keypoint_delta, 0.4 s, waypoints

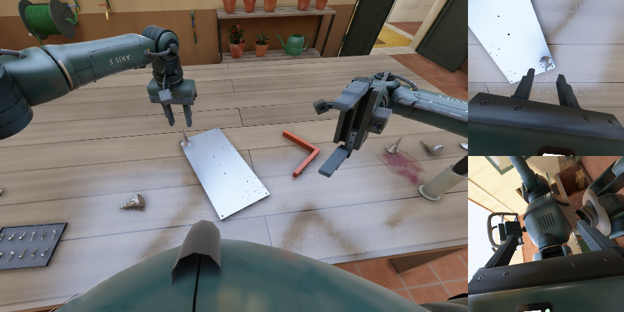R 153 218 224, -68 -6 -73, 10 98 -17, 110. L -155 378 467, 1 100 0, -99 1 10, 41. Base. Camera 483, 0 75 66, 100 0 0

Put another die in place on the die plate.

L488500496490500498509500502 B500500500
